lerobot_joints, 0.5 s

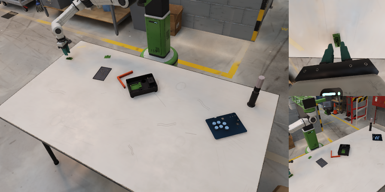R joints 94 83 -116 61 -83 64 -135, 601 -508 823, 0 0 -100, 98 21 0, 25. Torso joints 447. Base. Camera 1588 932 1897, -56 -40 -73, -50 86 -9
{"j1.pos": 94.1, "j2.pos": 83.2, "j3.pos": -116.1, "j4.pos": 61.0, "j5.pos": -83.1, "j6.pos": 64.1, "j7.pos": -135.2, "grip.pos": 26, "t1.pos": 447.1, "forward.pos": 0.0, "left.pos": 0.0, "turn_left.pos": 0.0}

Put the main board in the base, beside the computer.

{"j1.pos": 92.3, "j2.pos": 79.2, "j3.pos": -117.1, "j4.pos": 56.0, "j5.pos": -83.9, "j6.pos": 61.8, "j7.pos": -137.3, "grip.pos": 17, "t1.pos": 447.1, "forward.pos": 0.0, "left.pos": 0.0, "turn_left.pos": 0.0}
